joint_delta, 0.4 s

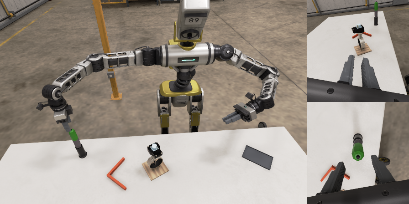R joints 108 78 -109 55 -86 91 52, 381 -643 269, 0 0 -100, -97 -25 0, 54. L joints 32 64 -39 111 -54 48 -87, 425 144 284, 20 -92 -35, -93 -7 -36, 16. Torso joints 461. Base. Camera 1019 -227 944, -76 2 -65, 5 100 -3

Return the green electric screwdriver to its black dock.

R504500503500497505500501
